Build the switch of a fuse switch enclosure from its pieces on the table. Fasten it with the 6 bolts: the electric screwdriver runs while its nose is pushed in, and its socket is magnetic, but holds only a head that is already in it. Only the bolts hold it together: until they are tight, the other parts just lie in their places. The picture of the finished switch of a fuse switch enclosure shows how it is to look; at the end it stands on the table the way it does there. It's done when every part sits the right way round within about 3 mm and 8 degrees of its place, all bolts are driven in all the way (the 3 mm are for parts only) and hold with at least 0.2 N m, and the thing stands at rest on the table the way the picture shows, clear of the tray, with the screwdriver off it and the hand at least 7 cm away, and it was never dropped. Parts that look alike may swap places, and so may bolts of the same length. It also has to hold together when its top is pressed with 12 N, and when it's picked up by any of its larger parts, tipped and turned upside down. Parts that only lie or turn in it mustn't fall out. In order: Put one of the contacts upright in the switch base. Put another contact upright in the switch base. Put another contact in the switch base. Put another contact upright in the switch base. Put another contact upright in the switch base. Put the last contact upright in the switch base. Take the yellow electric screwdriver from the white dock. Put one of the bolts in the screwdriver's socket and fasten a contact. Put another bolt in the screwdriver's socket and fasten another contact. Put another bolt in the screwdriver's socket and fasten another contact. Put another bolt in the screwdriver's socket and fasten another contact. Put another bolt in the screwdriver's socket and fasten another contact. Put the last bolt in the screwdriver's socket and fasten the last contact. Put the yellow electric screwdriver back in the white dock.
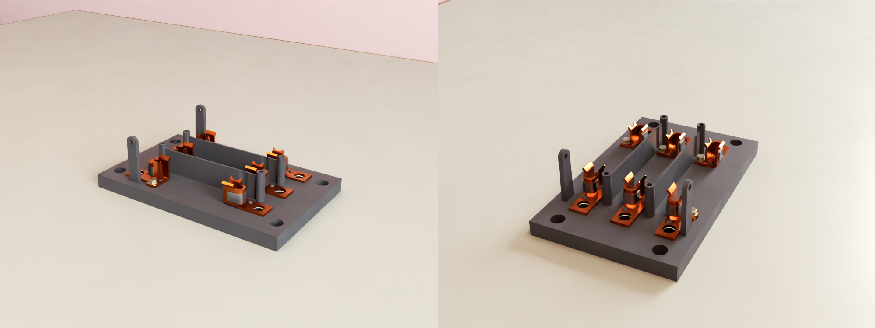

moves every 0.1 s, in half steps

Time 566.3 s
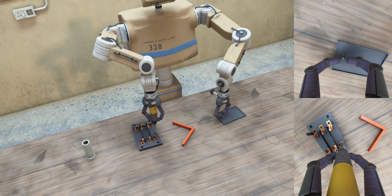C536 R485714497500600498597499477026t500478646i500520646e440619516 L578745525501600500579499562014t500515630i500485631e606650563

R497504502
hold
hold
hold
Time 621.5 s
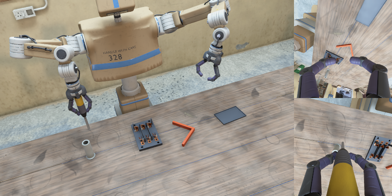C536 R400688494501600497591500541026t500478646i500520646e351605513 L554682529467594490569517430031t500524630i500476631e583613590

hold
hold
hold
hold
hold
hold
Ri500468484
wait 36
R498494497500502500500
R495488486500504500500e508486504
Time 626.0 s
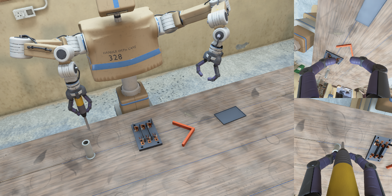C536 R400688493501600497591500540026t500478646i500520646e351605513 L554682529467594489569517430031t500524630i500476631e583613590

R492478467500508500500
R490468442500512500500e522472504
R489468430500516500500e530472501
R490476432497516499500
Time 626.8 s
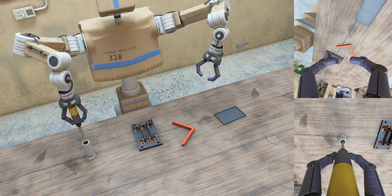C536 R398687475501600498596500528026t500478646i500520646e357602511 L554682529467594489569517430031t500524630i500476631e583613590

R498512501
R499502503
hold
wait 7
R499498503
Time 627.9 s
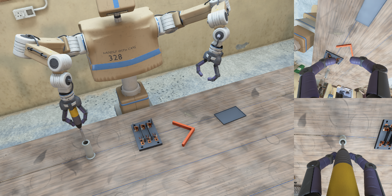C536 R398688475501600497596500528026t500478646i500520646e357603511 L554682529467594490569517430031t500524630i500476631e583613590

R499502503
R498508501
R498516501
R499526503
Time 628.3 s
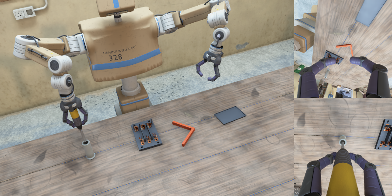C536 R398690474501600497596500528026t500478646i500520646e357605510 L554682529467594489569517430031t500524630i500476631e583613590

R501536504
R499542506
R498544504
R498546504
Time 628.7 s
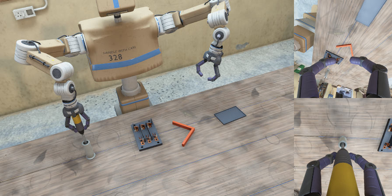C536 R398700475501600498596500528026t500478646i500520646e357610508 L554682529467594489569517430031t500524630i500476631e583613590

R498546501
R498544501e500542486
R498538501
R498530501497500499500
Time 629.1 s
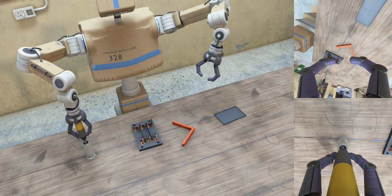C536 R398710475501600498596500528026t500478646i500520646e357617505 L554683529467594490569517430031t500524630i500476631e583613590

R499522503
R499518503
R499514503
R501512502
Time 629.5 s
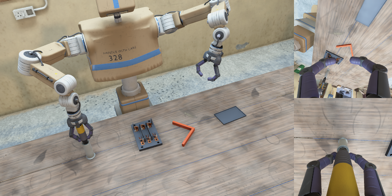C536 R398715475501600497596500528026t500478646i500520646e357620504 L554682529467594489569517430031t500524630i500476631e583613590

R499508503
R499504503
hold
hold
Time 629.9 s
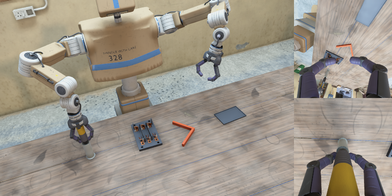C536 R398717475501600496596500528026t500478646i500520646e357621504 L554682529467594490569517430031t500524630i500476631e583613590

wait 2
R499498503t500518494i500473488
Rt500507498i500489497
Rt500499500i500501500
Rt500497500i500503500
Rt500496500i500505500
Rt500485500i500516500
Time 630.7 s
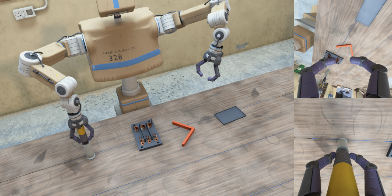C536 R398717475501600496596500528032t500474646i500523646e357621504 L554682529467594489569517430031t500524630i500476631e583613590

Rt500485499i500516500
Rt500490500i500511500
hold
hold
Rt500501500i500501500
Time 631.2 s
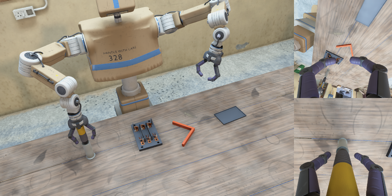C536 R398717475501600496596500528062t500460646i500539646e357621504 L554682529467594489569517430031t500524630i500476631e583613590

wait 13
R498490504
R498480504
R497462502
R498446501
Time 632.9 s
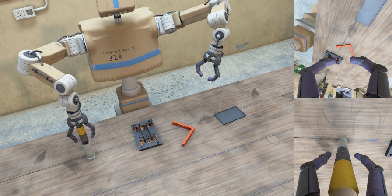C536 R398713475501600496596500528062t500460646i500539646e357619505 L554682529467594490569517430031t500524630i500476631e583613590

R498432501
R499426503e503458512
R499426503
R498430504
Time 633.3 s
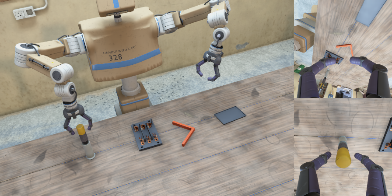C536 R398699475502600496596500528062t500460646i500539646e355611508 L554682529467594489569517430031t500524630i500476631e583613590

R498434504
R499440506
R499454506e511472509
R499470503
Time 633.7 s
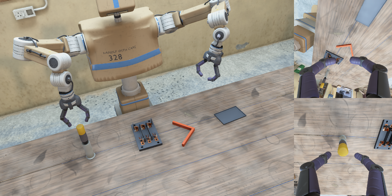C536 R398687475501600496596500528062t500460646i500539646e355605511 L554682529467594490569517430031t500524630i500476631e583613590

R498484501
hold
hold
hold
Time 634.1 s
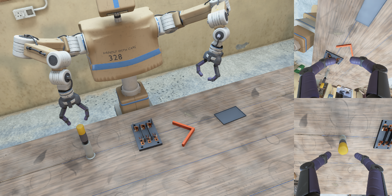C536 R398686475501600496596500528062t500460646i500539646e356604511 L554682529467594490569517430031t500524630i500476631e583613590

hold
hold
hold
hold
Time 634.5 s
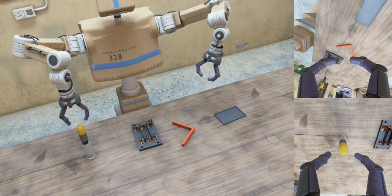C536 R398686475501600496596500528062t500460646i500539646e356604511 L554682529467594489569517430031t500524630i500476631e583613590

hold
hold
hold
hold
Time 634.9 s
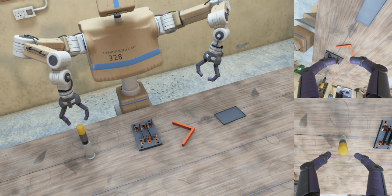C536 R398686475501600496596500528062t500460646i500539646e356604511 L554682529467594489569517430031t500524630i500476631e583613590

done
